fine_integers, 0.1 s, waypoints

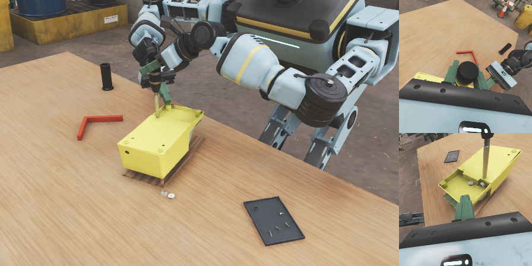R 452 -192 127, 29 83 -48, 95 -32 2, 0. L 546 -154 269, 35 -78 -52, -90 -43 4, 32. Base. Camera 1160 668 656, -61 -61 -51, -71 70 0
45208,-19182,12746,-18617,-13467,-11136,0,54644,-15398,26850,19939,-12251,10837,3237,0,0,0

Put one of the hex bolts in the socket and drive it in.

45227,-19311,11229,-18889,-13637,-10704,0,54898,-15513,26402,19949,-12222,10751,0,-1,-26,0
